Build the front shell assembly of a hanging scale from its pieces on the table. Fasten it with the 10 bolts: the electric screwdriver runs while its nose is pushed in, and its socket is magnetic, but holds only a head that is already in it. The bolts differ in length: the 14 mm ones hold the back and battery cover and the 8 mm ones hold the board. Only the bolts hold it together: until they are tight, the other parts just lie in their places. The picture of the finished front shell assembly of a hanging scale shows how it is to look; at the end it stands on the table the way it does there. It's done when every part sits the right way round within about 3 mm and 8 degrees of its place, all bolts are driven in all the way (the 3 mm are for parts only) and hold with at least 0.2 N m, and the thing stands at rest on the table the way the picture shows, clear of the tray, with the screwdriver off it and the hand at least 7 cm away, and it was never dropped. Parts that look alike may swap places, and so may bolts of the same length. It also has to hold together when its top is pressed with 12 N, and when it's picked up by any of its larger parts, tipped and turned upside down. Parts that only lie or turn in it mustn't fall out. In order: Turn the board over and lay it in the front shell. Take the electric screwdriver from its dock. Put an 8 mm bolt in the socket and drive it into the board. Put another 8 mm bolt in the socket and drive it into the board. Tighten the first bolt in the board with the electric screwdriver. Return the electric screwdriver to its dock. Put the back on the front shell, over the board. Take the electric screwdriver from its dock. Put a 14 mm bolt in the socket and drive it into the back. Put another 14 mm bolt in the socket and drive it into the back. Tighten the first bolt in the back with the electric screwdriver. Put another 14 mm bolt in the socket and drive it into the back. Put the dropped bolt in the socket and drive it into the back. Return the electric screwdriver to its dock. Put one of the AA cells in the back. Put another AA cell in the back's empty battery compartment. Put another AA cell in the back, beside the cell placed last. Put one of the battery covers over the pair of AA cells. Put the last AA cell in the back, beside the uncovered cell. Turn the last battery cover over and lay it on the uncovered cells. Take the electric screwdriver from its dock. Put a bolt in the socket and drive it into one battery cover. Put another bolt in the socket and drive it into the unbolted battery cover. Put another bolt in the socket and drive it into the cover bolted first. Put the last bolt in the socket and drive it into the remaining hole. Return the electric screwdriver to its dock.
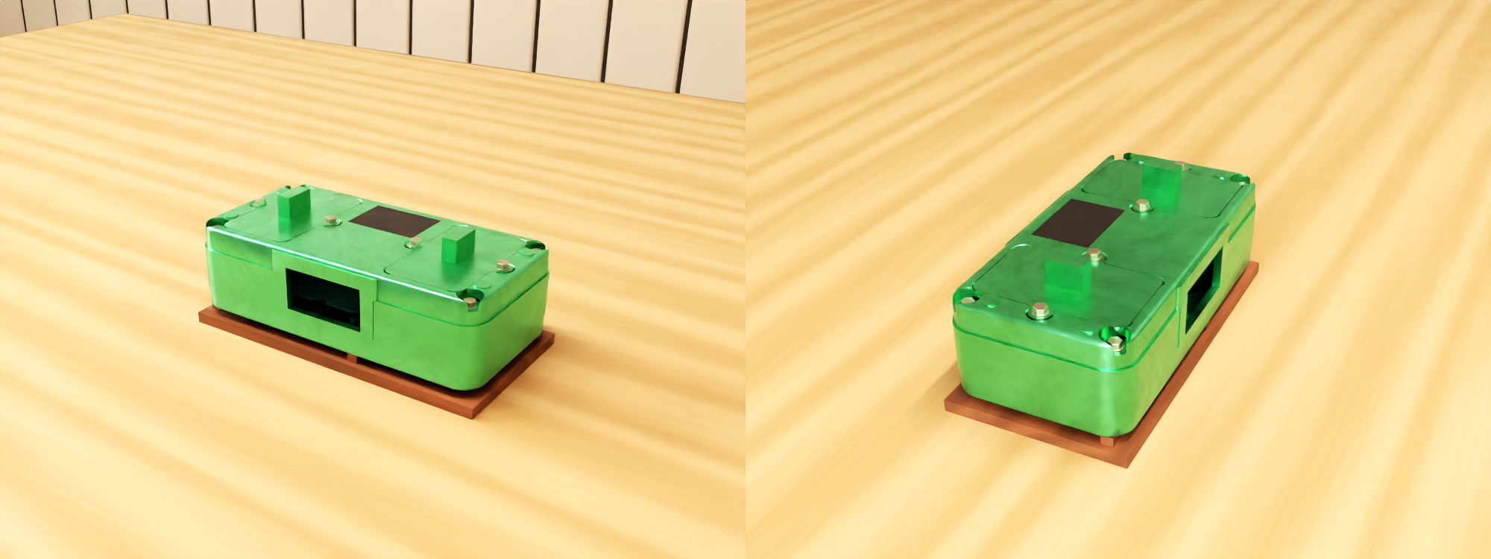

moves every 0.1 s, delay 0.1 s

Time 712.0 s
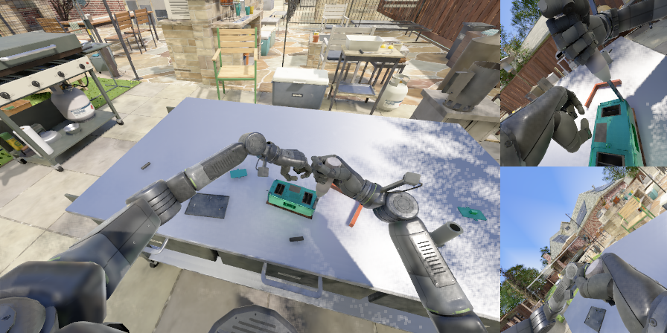C545 R536586332400493495496484599000t536564603i520535573m506533572r491528569l479527569e596620238 L542622355535594498406535498001t518465606i519441608m506457574r490460566l478461559e439596314 E514542

hold
hold
hold
Rr498512482
Ri501509479
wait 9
Rr499512482
hold
hold
hold
hold
hold
hold
hold
Ri502509479
hold
hold
hold
Rm499509483
hold
R499498500
hold
R499498500r498512482
hold
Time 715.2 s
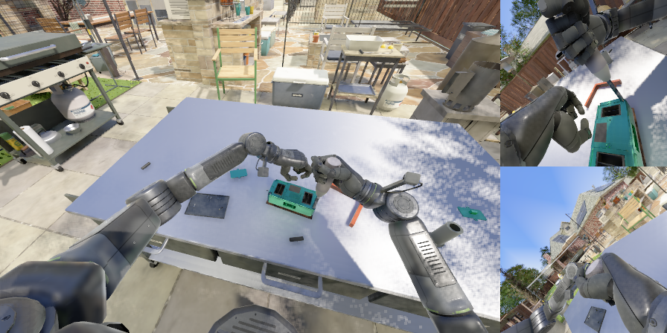C545 R536586332400493495496483599000t536564603i520535573m505533572r491528569l479527569e596620238 L542622355535594498406535498001t518465606i519441608m506457574r490460566l478461559e439596314 E514542

R499498499i501509479
hold
hold
hold
hold
hold
hold
Rm500510484
hold
hold
hold
hold
Rr499512482
hold
hold
Ri502509479
hold
hold
hold
hold
hold
hold
hold
hold
hold
hold
Ri501509479m500509483
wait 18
Ri502509479
Rr498512483
hold
hold
hold
hold
hold
hold
hold
hold
hold
Ri501509479
hold
Rr499512482
hold
hold
hold
hold
hold
hold
hold
Rr498512482
hold
hold
Rm499510484
hold
hold
hold
Ri502509479
hold
hold
Rr499512482
hold
hold
hold
Rm500509484
hold
hold
R499499498
R499500499
R499500499
R499500499i501509479
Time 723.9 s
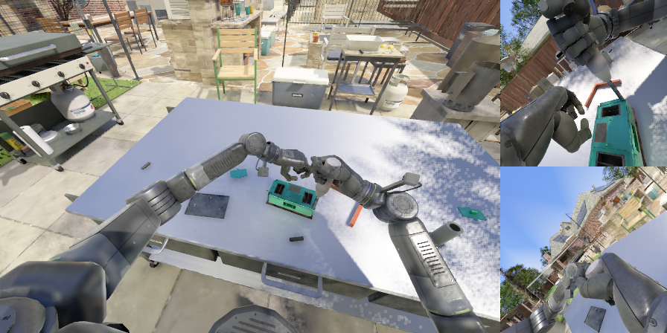C545 R536587332400493495496484599000t536564603i520535573m505533572r491528569l479527569e596620238 L542622355535594498406535498001t518465606i519441608m506457574r490460566l478461559e439596314 E514542

R499500499
R499500499
R499498499
hold
hold
